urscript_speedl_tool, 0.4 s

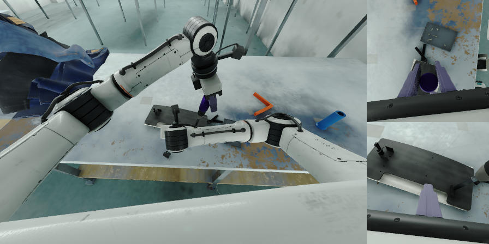R -11 496 328, 3 76 65, 100 0 -5, 0. L 113 350 341, 30 94 13, 19 8 -98, 37. Base. Head -6 54. Camera 528, 0 81 59, 100 0 0

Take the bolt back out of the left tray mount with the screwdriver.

speedl(in_tool([-0.007, 0.000, 0.008, 0.00, 0.00, 0.00]), a=5) # right
rq_move(255) # right
speedl(in_tool([-0.010, -0.006, -0.004, -0.05, 0.06, -0.02]), a=5) # left
rq_move(202) # left
set_base([0.000, 0.000, 0.000])
set_head([0.00, 0.00])
